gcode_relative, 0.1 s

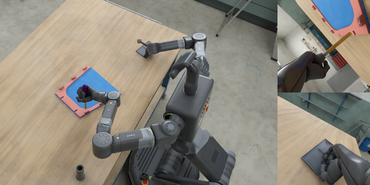R 456 -462 -1, 25 0 -97, 7 -100 2, 8, tips 17 31 106, 18 64 107, 6 43 74, -10 40 66, -21 39 60. L 595 229 196, 69 72 -10, -70 69 17, 0, tips 36 -63 103, 20 -36 71, 5 -35 71, -9 -30 66, -21 -29 65. Base. Camera 0 1030 1631, 17 -57 -80, -89 -44 12

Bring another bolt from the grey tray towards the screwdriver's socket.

T1 G91 G1 X0.0 Y0.1 Z-0.7 A0.0 B0.0 C0.0 S5.2
T1 M100 (thumb) 0.5 1.1 -0.6
T1 M100 (index) 0.6 -2.3 -0.4
T2 M100 (little) -1.0 -0.2 0.1
